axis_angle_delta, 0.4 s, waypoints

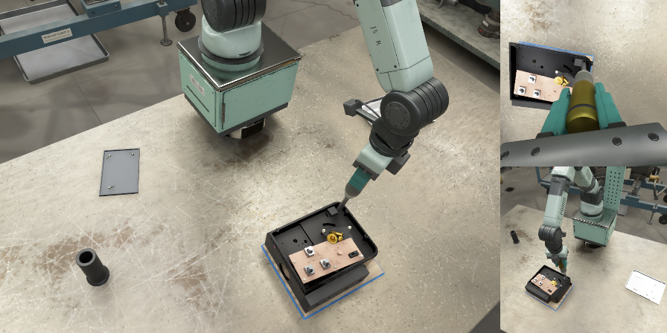R 459 -12 233, -10 6 -99, -25 96 9, 33. Camera 662 -489 829, -46 40 -80, 57 82 8

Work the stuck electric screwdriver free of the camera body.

position: 0.1 0.0 0.1; rotation: 0.90 -0.40 0.14 0.3; gripper: 0.1
